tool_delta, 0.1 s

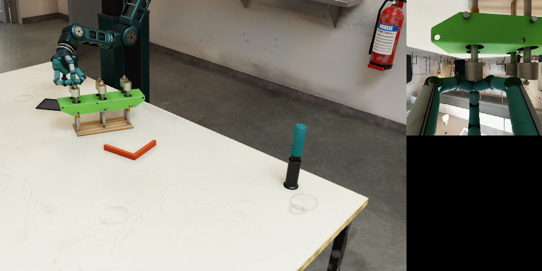R -431 622 1558, 45 38 -81, 85 -46 26, 3, tips 0 -10 135, 8 5 135, -9 5 135. Base. Camera 1572, 2 46 89, 100 -5 0

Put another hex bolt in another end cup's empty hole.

R500500498495492500497t500505497i491496494m511493492 B500500500
